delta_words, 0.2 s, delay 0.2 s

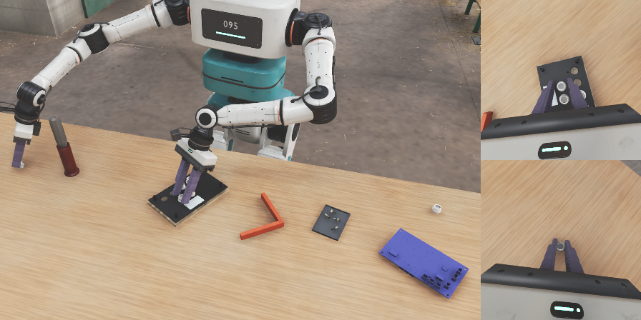R -727 866 1035, -41 90 -13, -31 0 95, 19. L -167 855 868, -34 90 -28, -65 -1 76, 35. Base. Camera 893, 1 64 77, 100 -1 0

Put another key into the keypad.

R right 1 up 14 near 1 tipaway 0 close 19 L right 3 up 14 tipaway 1 B500500500
